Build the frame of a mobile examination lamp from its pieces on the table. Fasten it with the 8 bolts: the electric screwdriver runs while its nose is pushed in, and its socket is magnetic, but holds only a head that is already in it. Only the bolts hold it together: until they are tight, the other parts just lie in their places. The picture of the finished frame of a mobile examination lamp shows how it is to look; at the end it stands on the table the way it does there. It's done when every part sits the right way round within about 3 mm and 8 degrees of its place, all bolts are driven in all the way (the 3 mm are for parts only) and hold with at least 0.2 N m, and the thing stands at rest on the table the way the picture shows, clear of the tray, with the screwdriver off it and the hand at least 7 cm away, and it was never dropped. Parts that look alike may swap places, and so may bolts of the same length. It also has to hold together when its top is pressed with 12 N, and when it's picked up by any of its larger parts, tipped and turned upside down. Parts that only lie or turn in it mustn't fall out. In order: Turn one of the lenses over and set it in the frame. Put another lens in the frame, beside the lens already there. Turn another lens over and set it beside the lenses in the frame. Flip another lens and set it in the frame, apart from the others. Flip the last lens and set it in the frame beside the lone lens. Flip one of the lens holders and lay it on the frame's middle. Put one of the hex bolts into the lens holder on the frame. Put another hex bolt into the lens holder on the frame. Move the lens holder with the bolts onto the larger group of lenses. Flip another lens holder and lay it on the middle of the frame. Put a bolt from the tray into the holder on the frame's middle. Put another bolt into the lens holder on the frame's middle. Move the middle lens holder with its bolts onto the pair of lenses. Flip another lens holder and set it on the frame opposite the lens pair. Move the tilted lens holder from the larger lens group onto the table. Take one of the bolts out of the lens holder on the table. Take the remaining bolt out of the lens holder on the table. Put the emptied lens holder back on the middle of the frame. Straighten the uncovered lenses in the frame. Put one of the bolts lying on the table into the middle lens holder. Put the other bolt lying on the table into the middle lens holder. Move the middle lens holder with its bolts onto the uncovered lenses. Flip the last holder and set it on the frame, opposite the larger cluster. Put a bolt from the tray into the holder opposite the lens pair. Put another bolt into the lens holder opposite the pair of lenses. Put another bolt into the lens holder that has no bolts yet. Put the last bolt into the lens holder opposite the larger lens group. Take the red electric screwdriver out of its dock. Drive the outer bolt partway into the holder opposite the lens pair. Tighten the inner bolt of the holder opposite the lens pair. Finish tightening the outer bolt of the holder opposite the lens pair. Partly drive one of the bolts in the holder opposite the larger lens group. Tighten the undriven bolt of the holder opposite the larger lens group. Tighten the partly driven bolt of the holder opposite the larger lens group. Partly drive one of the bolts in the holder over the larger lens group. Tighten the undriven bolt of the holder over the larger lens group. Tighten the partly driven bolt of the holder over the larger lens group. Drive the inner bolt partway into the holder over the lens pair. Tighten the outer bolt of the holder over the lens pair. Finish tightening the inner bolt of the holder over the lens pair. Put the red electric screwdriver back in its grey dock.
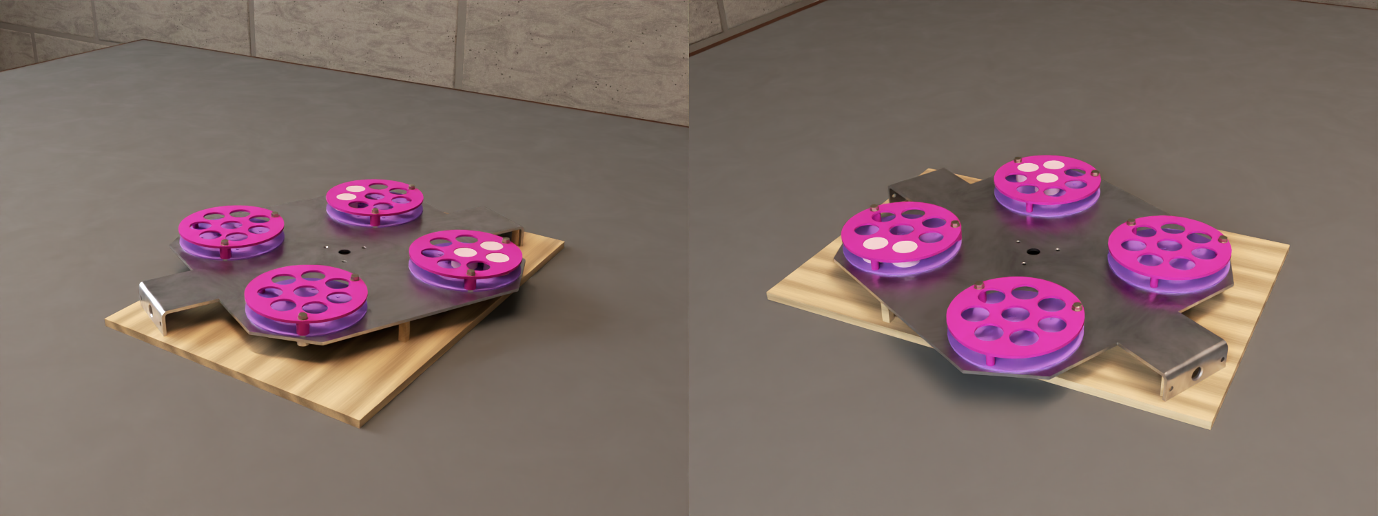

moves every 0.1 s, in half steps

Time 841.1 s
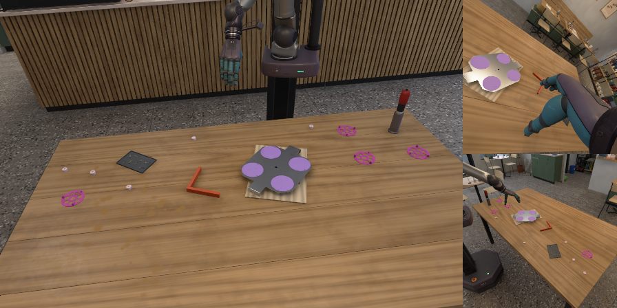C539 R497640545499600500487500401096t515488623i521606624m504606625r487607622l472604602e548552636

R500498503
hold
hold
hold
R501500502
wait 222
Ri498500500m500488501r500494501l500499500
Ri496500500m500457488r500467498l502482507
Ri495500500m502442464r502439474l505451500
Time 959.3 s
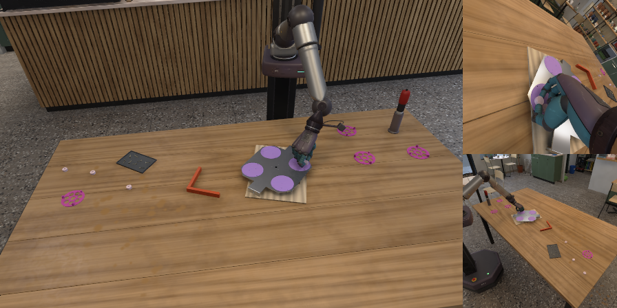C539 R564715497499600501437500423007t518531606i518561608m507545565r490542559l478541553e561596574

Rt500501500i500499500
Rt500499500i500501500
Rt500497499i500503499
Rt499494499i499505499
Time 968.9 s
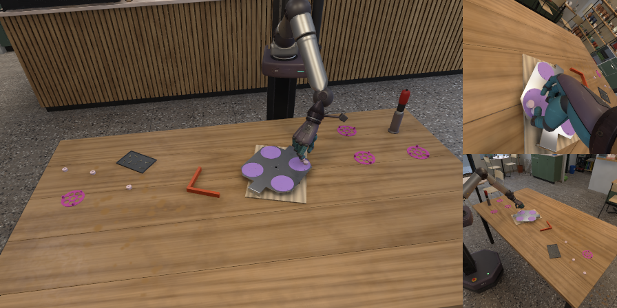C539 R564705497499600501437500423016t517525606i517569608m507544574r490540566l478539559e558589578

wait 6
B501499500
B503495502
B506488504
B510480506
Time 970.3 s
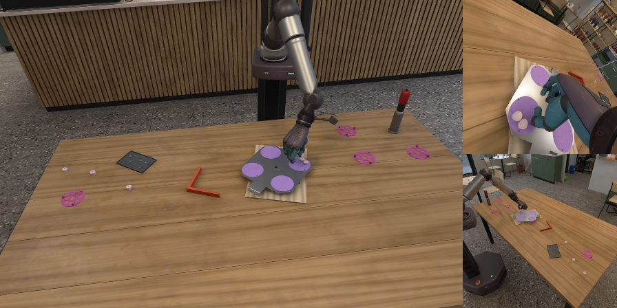C539 R553705491499600501439500421016t517525606i517569608m507544574r490540566l478539559e544590572

B527449515
B529444516
B530440518
B532438518
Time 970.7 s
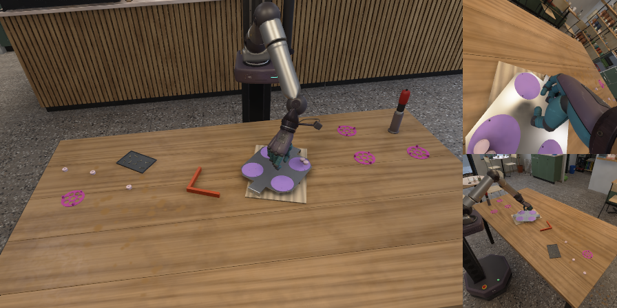C539 R537705482499600501443500418016t517525606i517569608m507544574r490540566l478539559e524589562

B533436519
B534435519
B534434520
B533435519
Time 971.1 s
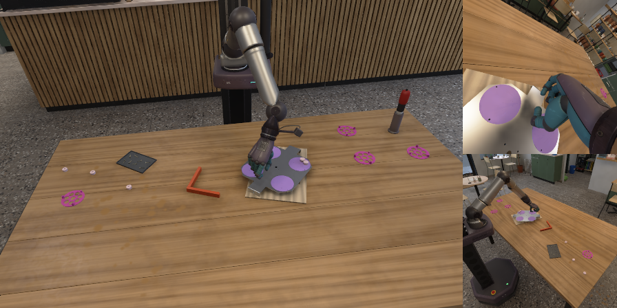C539 R521705472499600501447500415016t517525606i517569608m507544574r490540566l478539559e502589550

B532436519
B531439518
B530442517
B528446516
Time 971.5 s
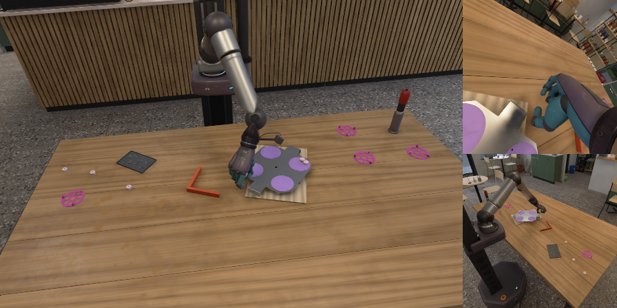C539 R503705460499600501452500412016t517525606i517569608m507544574r490540566l478539559e481589537

B525451514
B522456513
B519462511
B516469509
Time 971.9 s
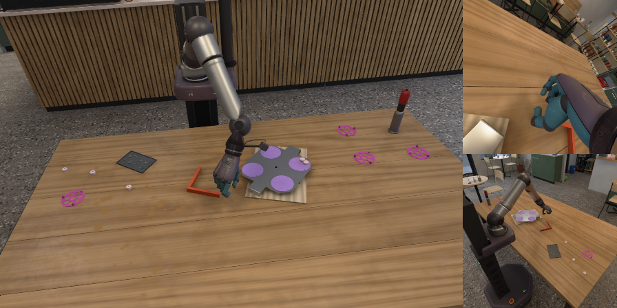C539 R489705449499600501456500410016t517525606i517569608m507544574r490540566l478539559e466589527

B513476507
B509483505
B505490503
hold
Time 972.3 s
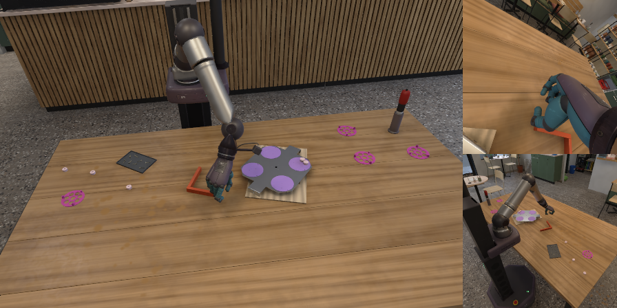C539 R485705445499600501457500410016t517525606i517569608m507544574r490540566l478539559e460589522

hold
hold
R498498501
hold
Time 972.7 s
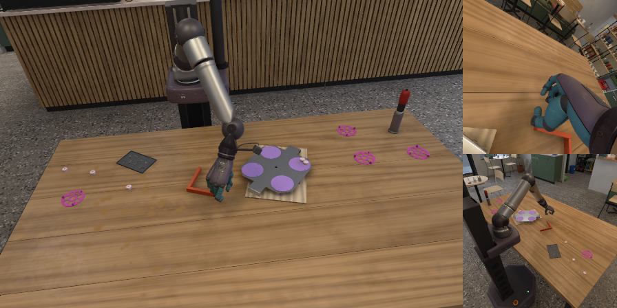C539 R485705445499600501457500410016t517525606i517569608m507544574r490540566l478539559e460589522

hold
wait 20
R491498504
R480498507
R462500513
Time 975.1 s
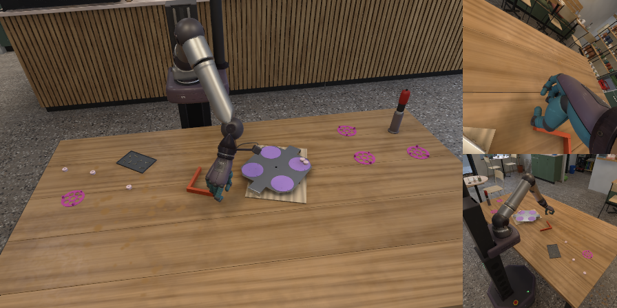C539 R484705445499600501457500410016t517525606i517569608m507544574r490540566l478539559e459589522

R443500517500502500500
R420502523500502503500
R402502529500504503500
R385504536500504503500
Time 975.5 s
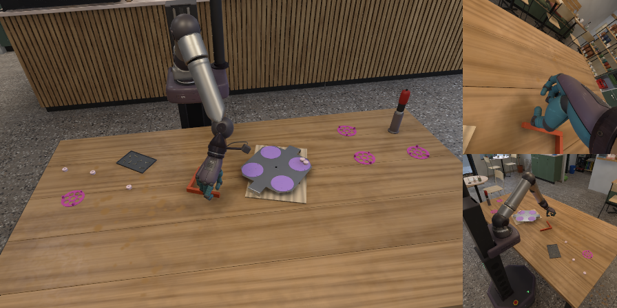C539 R474705448498600500456499410016t517525606i517569608m507544574r490540566l478539559e456586524

R378504539t500499500
R373504540501504502500
R372504538
R371504539e468478513
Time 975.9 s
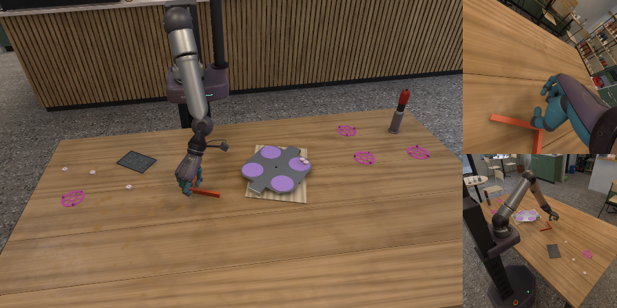C539 R455706454497600500454499411017t517524606i517569608m507544574r490540566l478539559e450581527

R371504539500502500500
R372504541
R372504541
R370504542
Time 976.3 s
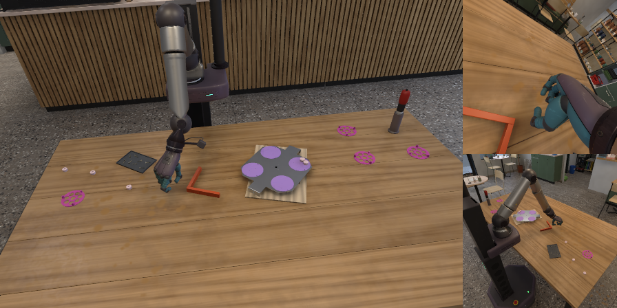C539 R434707460497600500454499411017t517524606i517569608m507544574r490540566l478539559e444578529

R370506542
R371504539500502497500
R371504539
R374502537499500496500
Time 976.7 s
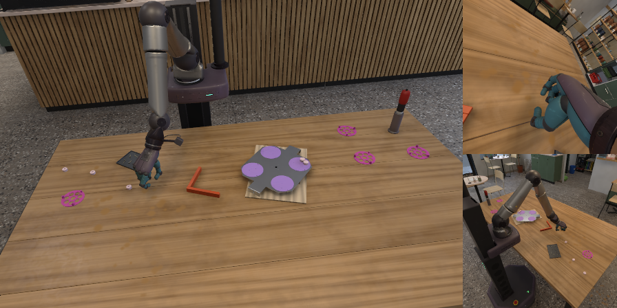C539 R417708466497600501453499412017t517524606i517569608m507544574r490540566l478539559e429577531

R377502538e377506538
R391502534
R408502530
R432500522499498498500
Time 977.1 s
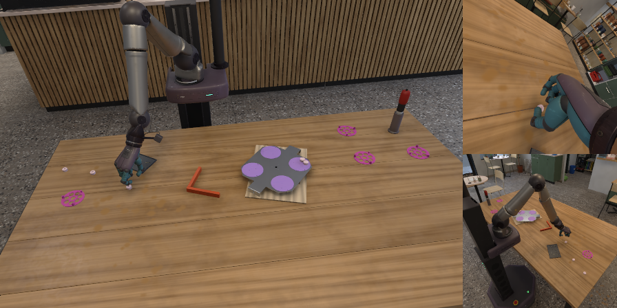C539 R396708472499600501454500411017t517524606i517569608m507544574r490540566l478539559e411578537

R452500515
hold
R486500505
hold
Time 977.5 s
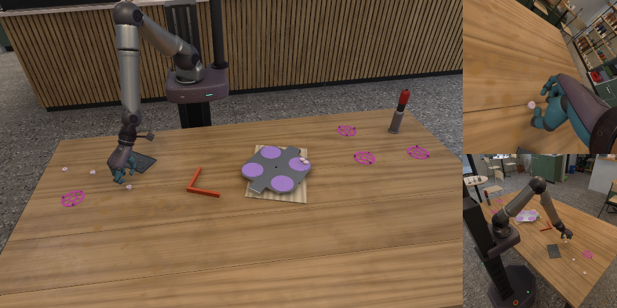C539 R391708473500600500454500411017t517524606i517569608m507544574r490540566l478539559e406578540

hold
hold
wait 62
R500498503500500503500
R500500503499500506500
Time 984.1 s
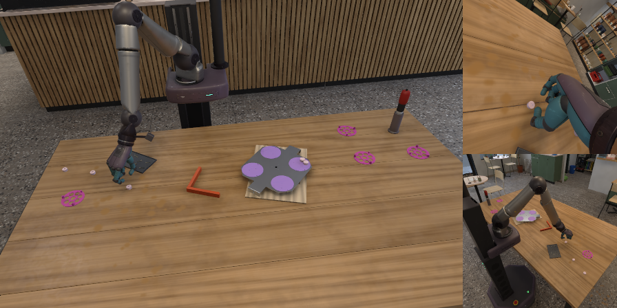C539 R390709474499600500454500411017t517524606i517569608m507544574r490540566l478539559e405578540

R500502503498498511500
R500506503497496520500
R502508503498496528500
R502510503500496537500
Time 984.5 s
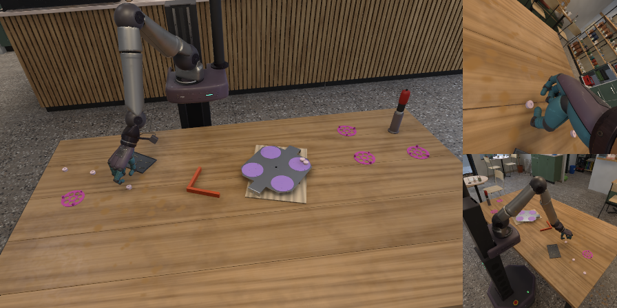C539 R390709474491600499456495410017t517524606i517569608m507544574r490540566l478539559e407579538

R501512502503498542500
R500514503507500544500e579522445
R498514501513502545500
R498514501517506544500
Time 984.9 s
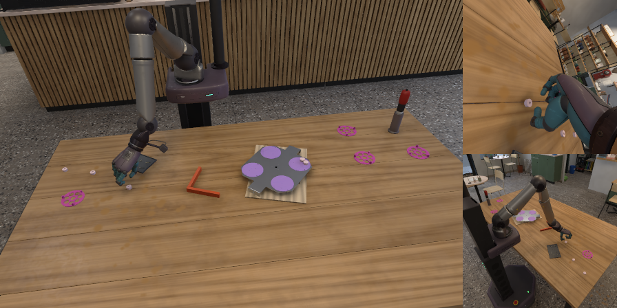C539 R389712474466594504458488410017t517524606i517569608m507544574r490540566l478539559e418582530

R499512498522506544500
R499514498525508541500
R499514498530508538500e577544459
R499516498532508534500
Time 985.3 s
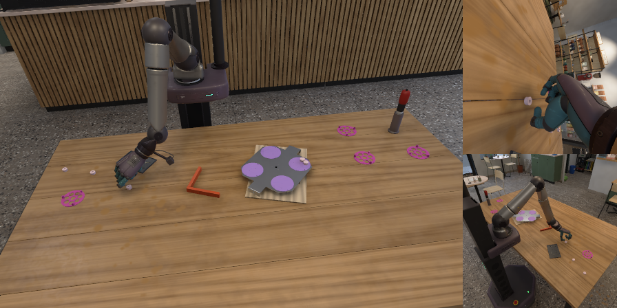C539 R388713474447583518457492410017t517524606i517569608m507544574r490540566l478539559e433588522

R500520500531508529500
R500524500529506526500
R500526500522504524500
R498526501516502518500
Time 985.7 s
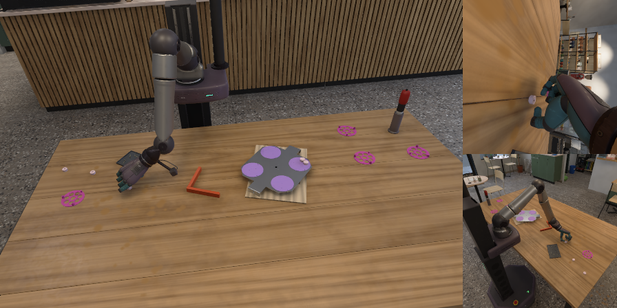C539 R387717474437571531454499411017t517524606i517569608m507544574r490540566l478539559e439595517

R498524501509502513500
R498520501506502508500
R500514500
hold
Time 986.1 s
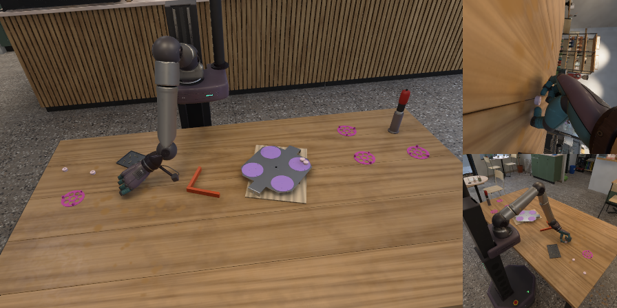C539 R387720474434567534454500411017t517524606i517569608m507544574r490540566l478539559e441600514

hold
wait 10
Rt500505500i500495500
hold
Ri500495500
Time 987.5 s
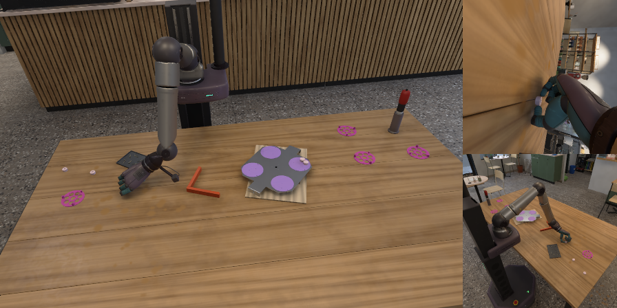C539 R387720474434567534454500411012t517528606i517565608m507544574r490540566l478539559e441601514

Ri501495500
Rt501502500i501495500
Rt500501500i500499500
Rt500500499i500499499r500500499
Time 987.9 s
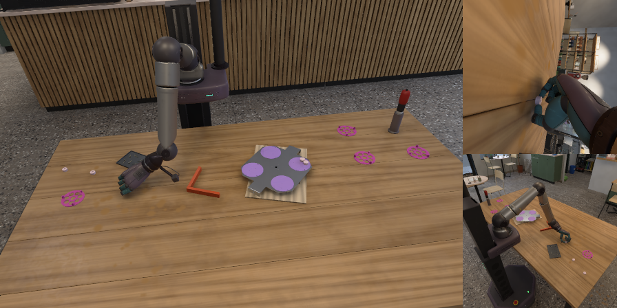C539 R387720474434567534454500411009t517529607i518562608m507544574r490540566l478539559e441601514

Rt500501499i500498498m500500497r500500497l501500497
Rt501502499i501496498
Rm500500497r500500497
Rt500502499m500500497r500500497l500500498
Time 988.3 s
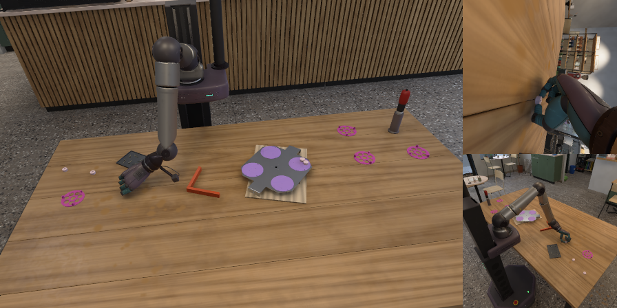C539 R387720474434567534454500411008t518530606i518561607m507544571r490540563l479539557e441601514

Rm500500497
Rm500500497r500501498l500501498
hold
Rr500501499l500501499
Rm500500499r499501499
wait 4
R500498503499500498500
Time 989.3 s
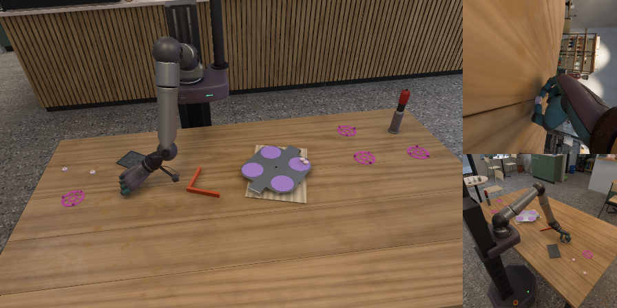C539 R387720474434567534454500411007t518531606i518561607m507544566r490541559l478541554e441601514

R500496503498500494500
R500492503492500486500
R498490501488498477500
R498490501482498468500
